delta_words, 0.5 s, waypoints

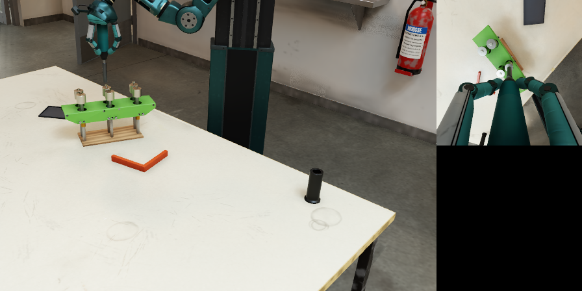R -353 502 1612, 0 100 0, 65 0 76, 26, tips 0 -22 152, 19 11 152, -17 10 152. Base. Camera 1572, 2 46 89, 100 -5 0

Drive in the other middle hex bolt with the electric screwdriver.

R right 3 down 2 near 2 tipright 1 close 15t502534480i465468464m531485476 B500500500
